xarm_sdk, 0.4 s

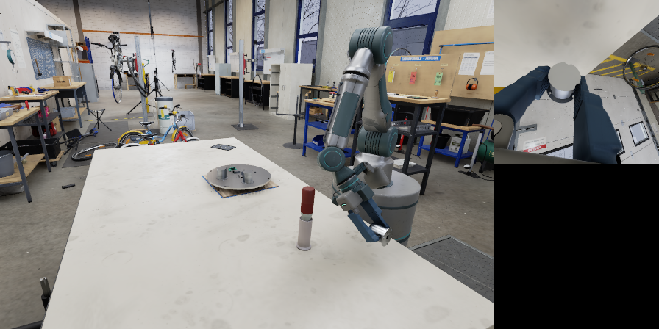R 311 320 91, -40 57 -72, -92 -24 32, 42. Base. Camera 952 808 530, -37 -87 -33, -92 39 1
arm.set_servo_cartesian([311.2, 319.8, 90.8, 156.0, 37.9, -90.9])
arm.set_gripper_position(400)
base.move(0.0, 0.0, 0.0)

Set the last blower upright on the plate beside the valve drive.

arm.set_servo_cartesian([307.5, 221.0, 87.5, 146.8, 24.5, -108.6])
arm.set_gripper_position(303)
